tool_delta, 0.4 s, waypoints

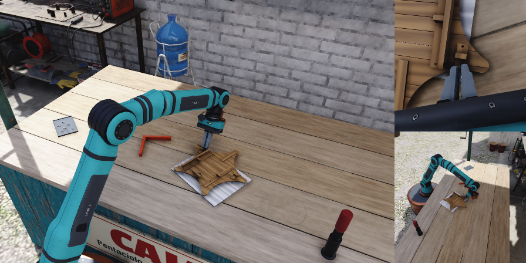R 58 935 1124, -21 90 -37, -88 0 48, 6. Base. Camera 1732, 1 61 79, 100 -2 0

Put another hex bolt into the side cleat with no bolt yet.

R500499501500500500515 B500500500
